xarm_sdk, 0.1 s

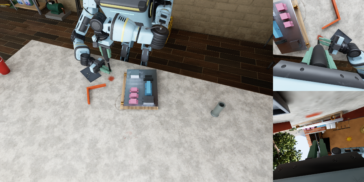R 472 4 82, 18 98 -9, -98 18 0, 10. L 472 15 233, 0 0 -100, -12 -99 0, 37. Base. Camera 1093 458 857, -55 -23 -81, -34 94 -3
right.set_servo_cartesian([472.5, 4.4, 82.4, -179.2, 85.1, -99.4])
right.set_gripper_position(77)
left.set_servo_cartesian([472.0, 15.0, 232.8, -180.0, 0.0, -6.9])
left.set_gripper_position(287)
base.move(0.0, 0.0, 0.0)

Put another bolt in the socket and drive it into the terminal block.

right.set_servo_cartesian([471.9, 4.4, 82.6, -179.2, 85.3, -99.3])
right.set_gripper_position(78)
left.set_servo_cartesian([472.1, 14.6, 233.7, -180.0, -0.3, -6.9])
left.set_gripper_position(211)
base.move(0.0, -0.1, 0.0)
